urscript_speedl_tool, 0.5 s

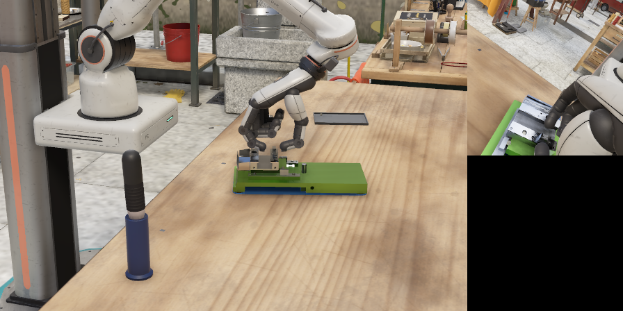R 88 587 1639, -2 98 -18, -100 0 8, 14, tips 24 42 154, 25 92 157, 9 62 105, -14 57 93, -31 55 84. Base. Camera 1415, 0 34 94, 100 0 0

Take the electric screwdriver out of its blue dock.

speedl(in_tool([-0.037, 0.016, -0.087, 0.00, 0.00, 0.00]), a=5)
rq_move(230)
set_thumb([0.000, 0.000, 0.000])
set_index([0.000, 0.000, 0.000])
set_middle([0.000, 0.000, 0.000])
set_ring([0.000, 0.000, 0.000])
set_little([0.000, 0.000, 0.000])
set_base([0.000, 0.000, 0.000])
